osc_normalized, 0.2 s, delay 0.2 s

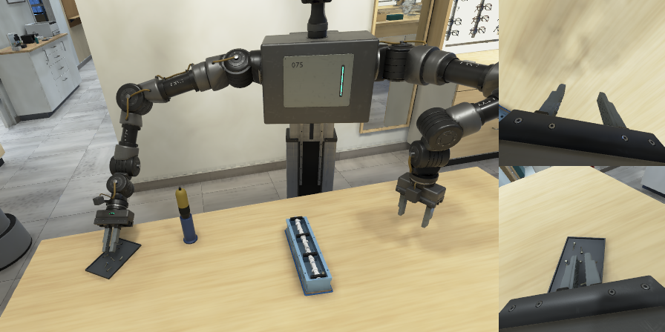R 494 -650 35, 81 4 -58, 6 -100 0, 13. L 400 269 116, 0 0 -100, 73 69 0, 60. Base. Camera 1174 -75 744, -85 -13 -51, -12 99 -7

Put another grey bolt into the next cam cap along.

[0.035, 0.003, -0.005, 0.000, 0.000, 0.000, 0.77, 0.000, 0.000, 0.000, 0.000, 0.000, 0.000, -0.10, 0.000, 0.000, 0.000]
